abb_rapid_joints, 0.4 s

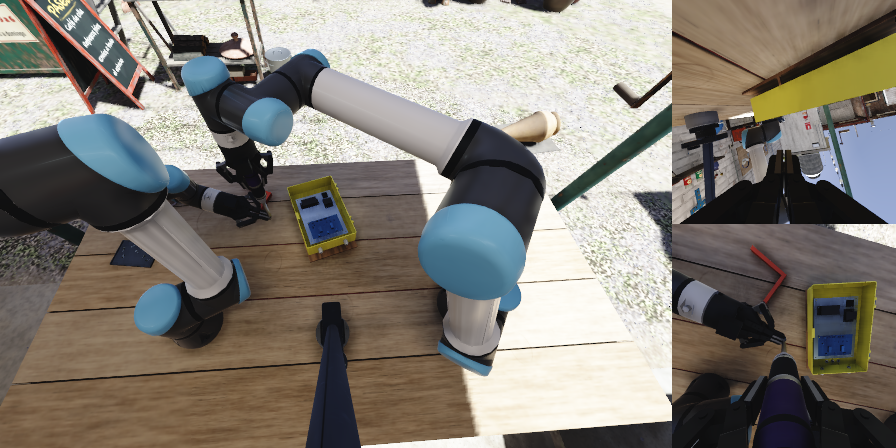R joints 53 24 65 88 91 40, 354 188 321, 1 -1 -100, 23 -97 1, 45. L joints -24 7 133 72 41 2, 365 209 133, -25 -94 -24, 92 -30 25, 2. Camera -94 -4 847, 50 -3 -87, -6 -100 0
T_ROB_R: MoveAbsJ [53.0,24.0,64.6,88.1,90.7,39.8], vmax, fine, tool0;
T_ROB_R: g_MoveTo 44.6;
T_ROB_L: MoveAbsJ [-24.2,7.3,133.5,72.3,40.9,1.6], vmax, fine, tool0;
T_ROB_L: g_MoveTo 1.7;

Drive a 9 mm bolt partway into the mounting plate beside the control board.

T_ROB_R: MoveAbsJ [52.8,23.8,64.9,88.4,90.1,39.6], vmax, fine, tool0;
T_ROB_R: g_MoveTo 34.7;
T_ROB_L: MoveAbsJ [-23.7,7.3,132.9,72.5,41.6,6.3], vmax, fine, tool0;
T_ROB_L: g_MoveTo 0.0;
